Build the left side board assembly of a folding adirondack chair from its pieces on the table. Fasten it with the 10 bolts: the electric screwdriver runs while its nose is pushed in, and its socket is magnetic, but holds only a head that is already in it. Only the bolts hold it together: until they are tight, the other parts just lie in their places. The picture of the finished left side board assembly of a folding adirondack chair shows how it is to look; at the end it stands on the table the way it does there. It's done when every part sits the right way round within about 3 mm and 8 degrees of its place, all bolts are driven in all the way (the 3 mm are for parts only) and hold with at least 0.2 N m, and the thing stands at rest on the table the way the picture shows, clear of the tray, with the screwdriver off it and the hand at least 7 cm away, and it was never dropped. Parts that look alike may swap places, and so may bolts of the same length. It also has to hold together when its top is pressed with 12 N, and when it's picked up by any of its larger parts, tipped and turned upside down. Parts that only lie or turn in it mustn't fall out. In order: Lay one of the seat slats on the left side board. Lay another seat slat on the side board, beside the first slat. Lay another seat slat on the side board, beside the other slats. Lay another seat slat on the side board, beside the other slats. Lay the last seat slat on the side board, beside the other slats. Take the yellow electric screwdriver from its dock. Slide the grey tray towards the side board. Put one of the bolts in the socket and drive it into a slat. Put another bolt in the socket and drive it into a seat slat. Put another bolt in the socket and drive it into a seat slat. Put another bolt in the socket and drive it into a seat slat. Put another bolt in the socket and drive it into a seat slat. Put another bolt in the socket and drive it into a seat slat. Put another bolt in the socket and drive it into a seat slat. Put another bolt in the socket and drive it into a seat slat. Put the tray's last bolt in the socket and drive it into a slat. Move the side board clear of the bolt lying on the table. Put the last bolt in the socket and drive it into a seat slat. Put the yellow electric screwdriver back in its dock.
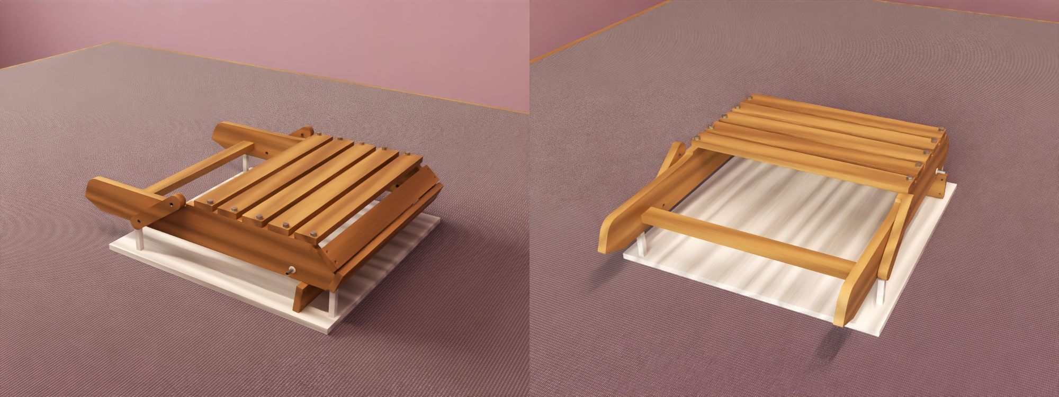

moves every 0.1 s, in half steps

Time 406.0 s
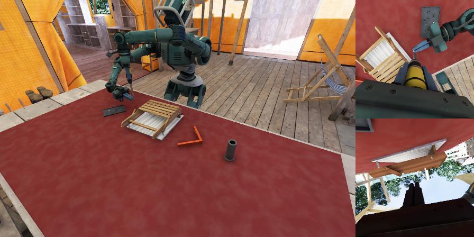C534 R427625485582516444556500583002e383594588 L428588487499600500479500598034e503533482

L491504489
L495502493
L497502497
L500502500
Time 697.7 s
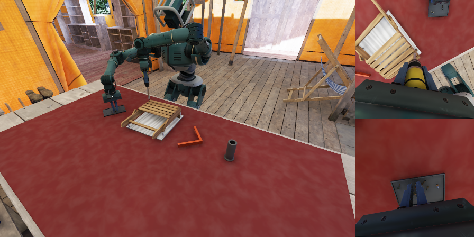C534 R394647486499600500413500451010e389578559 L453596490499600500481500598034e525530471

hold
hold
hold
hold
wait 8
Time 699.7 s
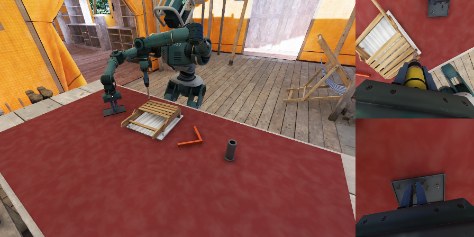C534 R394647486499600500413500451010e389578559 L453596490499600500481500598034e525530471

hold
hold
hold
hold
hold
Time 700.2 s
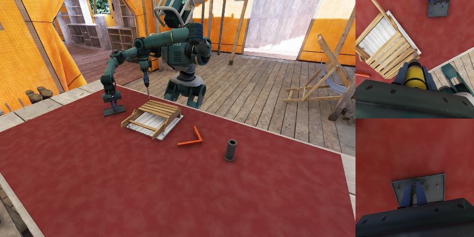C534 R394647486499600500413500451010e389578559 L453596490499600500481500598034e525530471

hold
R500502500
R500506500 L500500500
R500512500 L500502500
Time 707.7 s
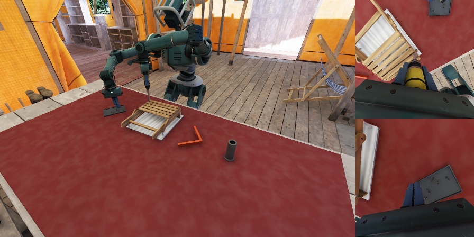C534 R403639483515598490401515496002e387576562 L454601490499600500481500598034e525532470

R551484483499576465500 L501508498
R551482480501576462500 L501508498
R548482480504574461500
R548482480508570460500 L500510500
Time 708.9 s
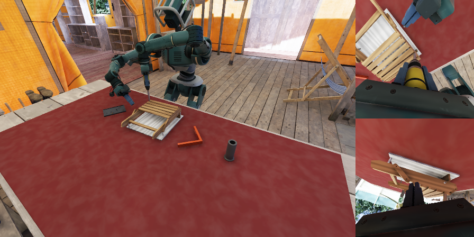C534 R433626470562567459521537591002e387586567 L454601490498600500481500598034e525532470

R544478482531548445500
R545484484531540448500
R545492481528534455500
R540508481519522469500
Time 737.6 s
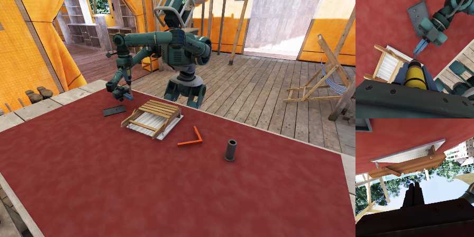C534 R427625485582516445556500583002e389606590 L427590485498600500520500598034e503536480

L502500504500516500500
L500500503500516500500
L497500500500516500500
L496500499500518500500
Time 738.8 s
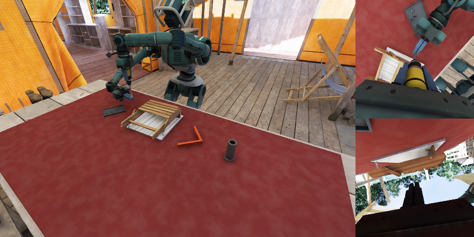C534 R427625485582516445556500583002e389606590 L427590485498600500525500597034e503537480

hold
hold
hold
hold
hold
hold
hold
hold
hold
hold
hold
L500498500
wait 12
L500498500500498500500
L500496500500488500500
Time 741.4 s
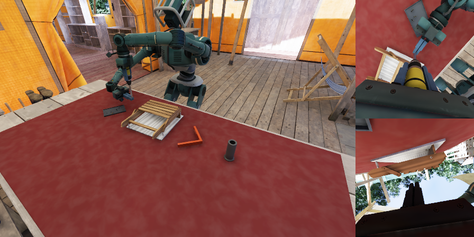C534 R427625485582516445556500583002e389606590 L427590485498600500524500597034e503537480

L500496500500476500500
L502496501500472500500e500488506
L500498503500474500500
L499500502500484500500
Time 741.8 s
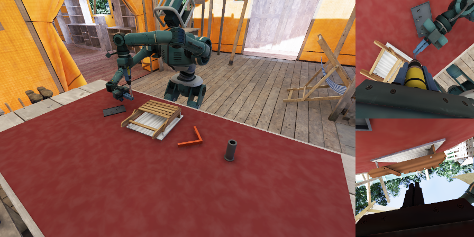C534 R427625485582516445556500583002e389606590 L427590485498600500507500600034e503535481

hold
L503500500
hold
L502500501500506500500
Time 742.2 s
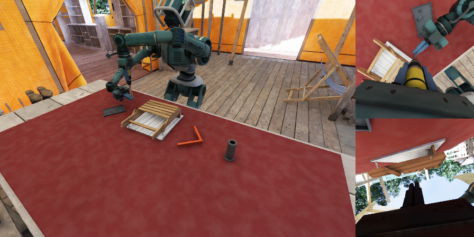C534 R427625485582516445556500583002e389606590 L427590486498600500504500600034e503535480

L499500502500512500500
L497500500500516500500
L497498500500518500500
L498498499500518500500
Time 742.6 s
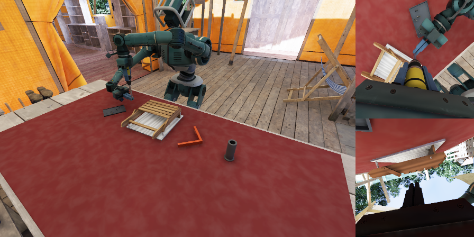C534 R427625485582516445556500583002e389606590 L427590486498600500514500599034e503536481

L500498497500518500500
L503500497500516500500
L504500498500510500500
L503498500499482502500
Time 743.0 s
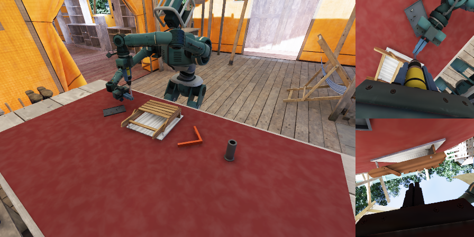C534 R427625485582516445556500583002e389606590 L427591485498600501525500597034e503536480

L499498502500460500500
L499498502498480499500
L499498502498514499500
hold
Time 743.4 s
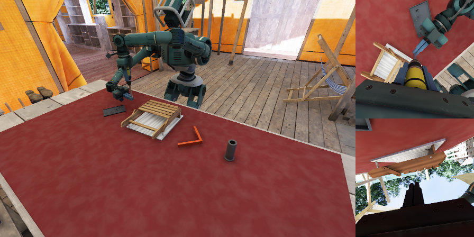C534 R427625485582516445556500583002e389606590 L427591486498600500515500599034e503536480

L501496498502504501500
L500496500500496500500
L500496500
hold
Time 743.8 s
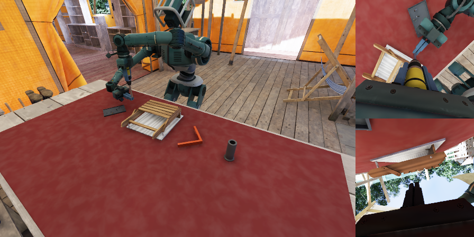C534 R427625485582516445556500583002e389606590 L427591486498600500516500599034e503536480

hold
hold
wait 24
R500502500500500500514
R500502500500500500508
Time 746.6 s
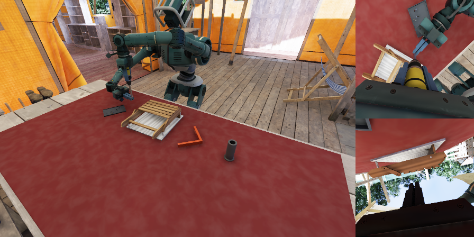C534 R427625485582516445556500583007e389606590 L427590485498600500516500599034e503536480

hold
hold
hold
hold
R499498502
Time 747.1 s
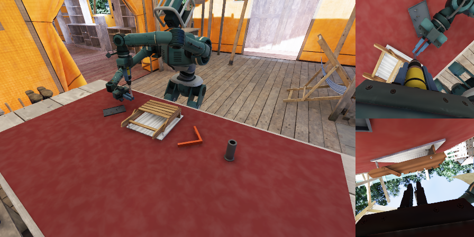C534 R427625485582516445556500583010e389606590 L427590485498600500516500599034e503536480

R495500503
R489500507499500504500 L504498498
R481504507494498516500 L514498496502498501500
R475506508487494528500 L530500489502496501500
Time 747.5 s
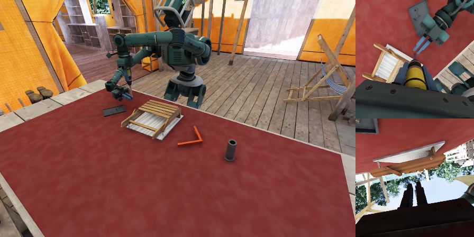C534 R425625486581519445556504583010e388605591 L428590485498600500515500599034e504536479

R469512505479488543500 L554500483500492500500
R466514503473484553500 L576500475500490500500
R465514501471478562500 L594500470500488500500e591482461
R466516500471474565500 L604500465501486498500
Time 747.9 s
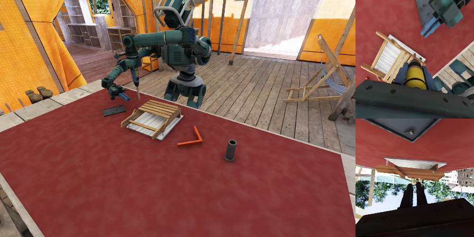C534 R418628487577538449539536585010e385600590 L443591480497600500509500600034e518533472

R463516500471470565500 L606500464501486498500
R462518499474464565500 L606500464501486498500
R462516499477460561500 L604500465498486499500
R462516499478456560500 L602500466498486499500e601500492
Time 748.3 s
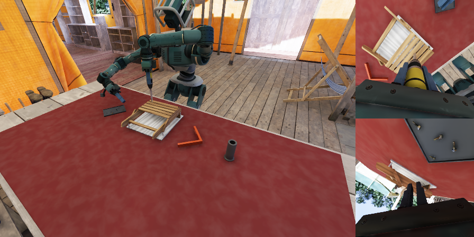C534 R410631487565563457494560579010e383595585 L464591472498600500498500600034e540533466

R462518502481454560500 L601498468501486498500
R459516502484450560500 L601498471501486498500
R459514502486446556500 L601502468501486498500
R462514502489444553500 L594504467501486498500e590518511
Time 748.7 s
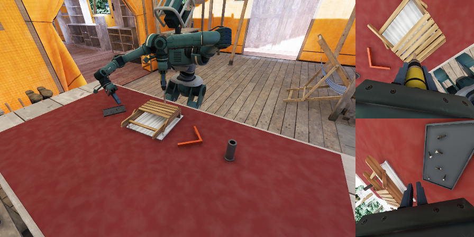C534 R402635487547582469443556560010e383589580 L485592466498600500488500599034e561535466

R461514503493442552500 L581506469500488497500
R461514503498440548500 L562510479498492499500
R459514502501436545500 L542512488
R460512500503436542500 L522512495500498500500
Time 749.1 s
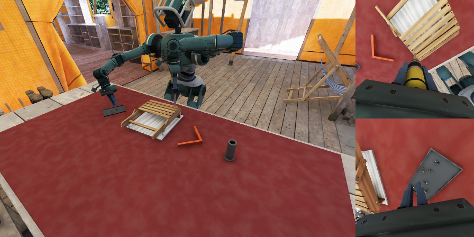C534 R394638488527595483408530525010e384585573 L499594461498600500482500598034e575539468

R459510502508436541500 L508508499
R462512502510440537500 L503504500
R470518501511448528500
R476524501509460521500
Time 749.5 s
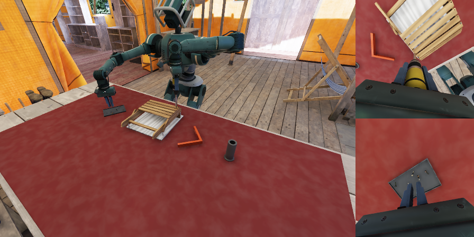C534 R386641489506600497401505484010e386581565 L500596460498600500482500598034e576540468

R483530501507476514500
R492528501505488507500
R497520500502496501500
R498512499
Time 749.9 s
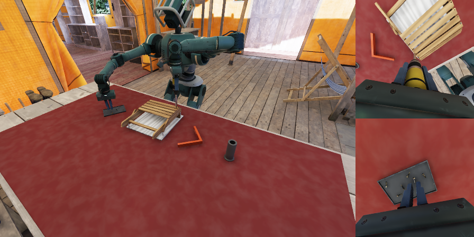C534 R384646489500600501404500472010e388582563 L500596460498600500482500598034e576540468

R500506500
hold
hold
hold
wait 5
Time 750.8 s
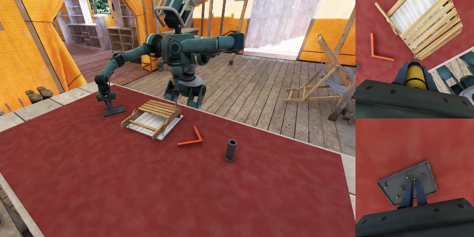C534 R384647489500600501404500473010e388583563 L500595460498600500482500598034e576540468

hold
hold
hold
hold
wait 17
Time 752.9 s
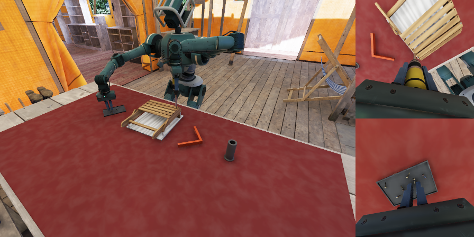C534 R384647489500600501404500473010e388583563 L500595460498600500482500598034e576540468

hold
hold
hold
hold
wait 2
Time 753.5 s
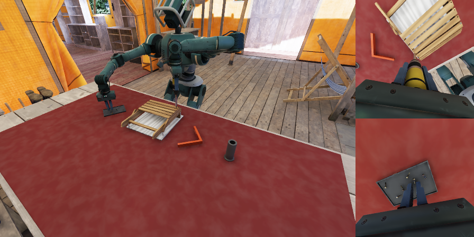C534 R384647489500600501404500473010e388583563 L500595460498600500482500598034e576540468

hold
hold
hold
hold
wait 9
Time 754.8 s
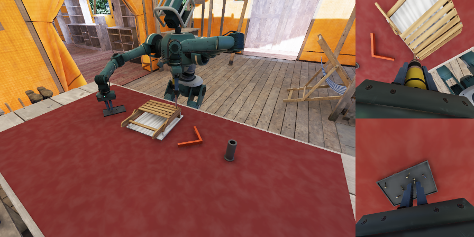C534 R384647489500600501404500473010e388583563 L500595460498600500482500598034e576540468

hold
hold
hold
hold
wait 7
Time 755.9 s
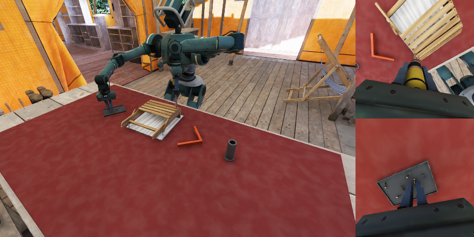C534 R384647489500600501404500473010e388583563 L500595460498600500482500598034e576540468

hold
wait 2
L500500500
R500504500500502500500 L500502500
R500510500 L499506502
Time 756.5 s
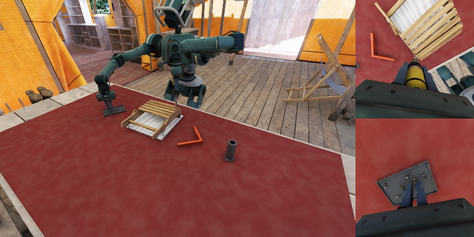C534 R384647489500600501404500473010e388583563 L500596460498600500482500598034e576540468

R500514500499502502500 L500506503
R500514500499502502500 L500504503
R499512502500502500500 L500502500
R500510500 L500502500
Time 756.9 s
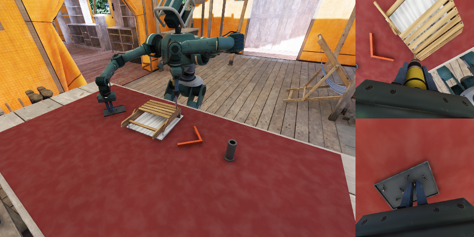C534 R384650489499600500403499474010e388584563 L500597461498600500482500598034e576541468

R500508500
R501506498 L502500501
R500502500
L500500503
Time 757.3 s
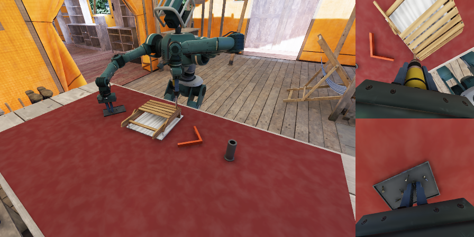C534 R384651489500600500403500474010e389585562 L500597461498600500482500598034e576541468

hold
L497498500
L498498499
L500498497
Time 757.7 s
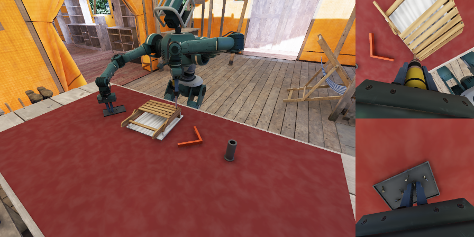C534 R384651489500600500403500474010e389585562 L500598461498600500482500598034e576541468

L503498497
hold
hold
L500500503
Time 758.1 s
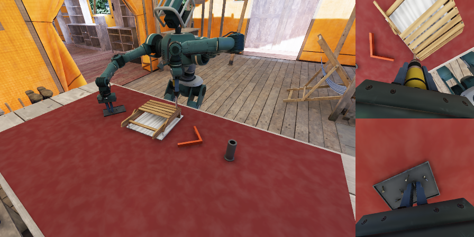C534 R384651489500600500403500474010e389585562 L500598460498600500482500598034e576541468

hold
L500500500
L498500499
hold
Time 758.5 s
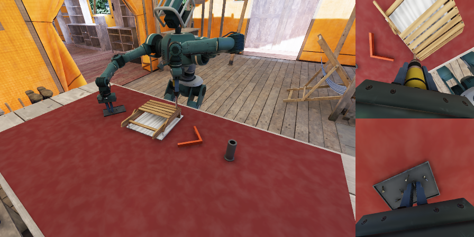C534 R384651489500600500403500474010e389585562 L500598461498600500482500598034e576541468

hold
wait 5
R500502500500500500497
L500500500
R500500500 L500502500
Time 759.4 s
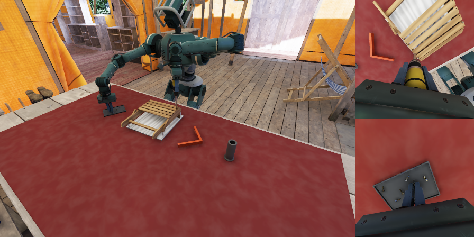C534 R384651489500600500403500474004e389585562 L500598461498600500482500598034e576541468

R499500502500500500497 L500506500
L500508500
L500508500
L500510500
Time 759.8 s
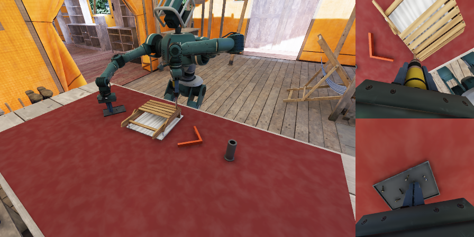C534 R384651489500600500403500474002e389585563 L500599461498600500482500598034e576542468

L500512500
R501500498500502500505 L500510500
L500510497
R500500497500500500500
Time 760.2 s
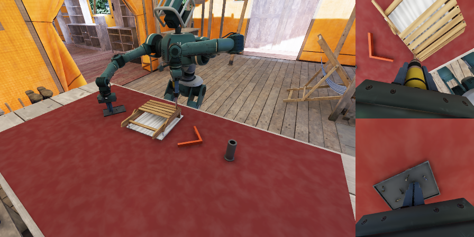C534 R384651489500600500403500475002e389585563 L500600461498600500482500598034e576542467

R498500499
L500508500
hold
hold
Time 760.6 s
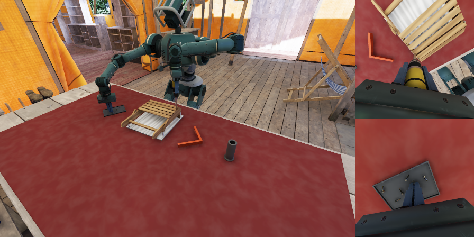C534 R384651489500600500403500475002e389585562 L500600461499600500482500598034e575542467

hold
hold
hold
hold
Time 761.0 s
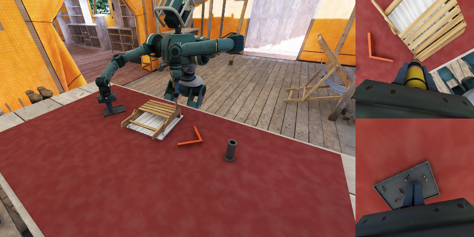C534 R384651489500600500403500475002e389585563 L500600461498600500482500598034e575542467

hold
hold
hold
hold
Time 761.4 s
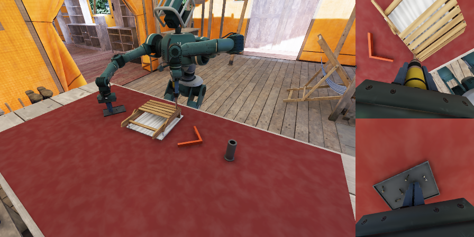C534 R384651489500600500403500475002e389585563 L500600461498600500482500598034e575542467

hold
hold
hold
hold
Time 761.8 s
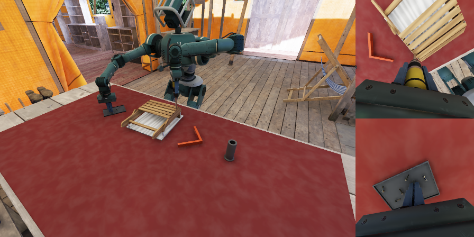C534 R384651489500600500403500475002e389585563 L500600461498600500482500598034e575542467

hold
hold
hold
hold
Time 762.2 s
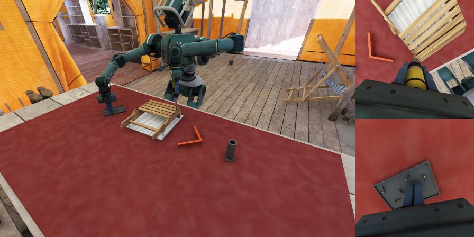C534 R384651489500600500403500475002e389585563 L500600461498600500482500598034e576542467

hold
hold
hold
hold
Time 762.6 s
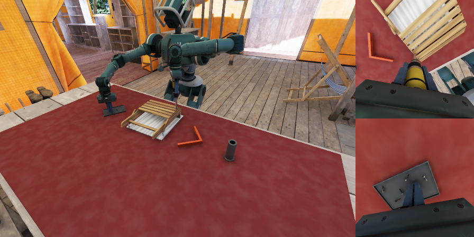C534 R384651489500600500403500475002e389585563 L500600461498600500482500598034e576542467

R500496500 L500504500
R500490500 L500500500
R504478498498498499500
R510466498
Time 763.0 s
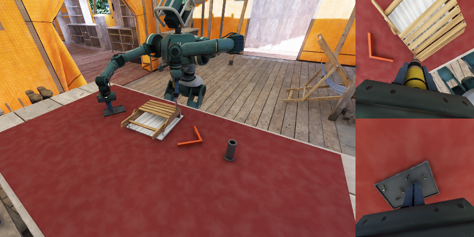C534 R384649489500600500403500475002e388584563 L500600461498600500482500598034e576542467

R528458498495494493500
R551458496490486487500
R575464493486480480500 L500502500
R596470489481474476500
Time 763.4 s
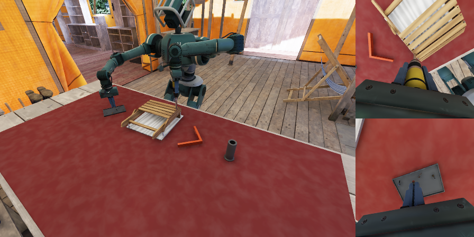C534 R394640488508599493406506466002e386582566 L500600461498600500482500598034e576542467

R607476489478472473500
R613476488474472472500
R614474489472472474500
R614468489471472475500e501516511
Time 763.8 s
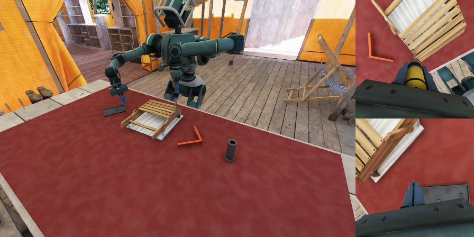C534 R417635485529594479417514446002e385586570 L500600461498600500482500598034e576542467

R614468489468472476500
R613470488468474476500
R613472488467474477500
R614468487466476479500 L498504499
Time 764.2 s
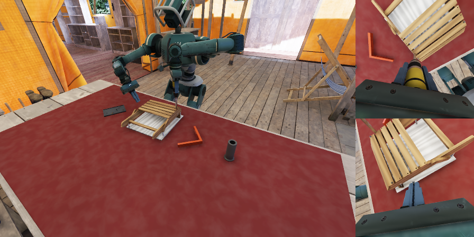C534 R440628482548581467432511428002e387591570 L500600461498600500482500598034e576542467

R607474489466480481500 L500506500
R600484488469482484500 L500508500
R580498486478488489500 L500510500
R561512484487492491500 L498510499
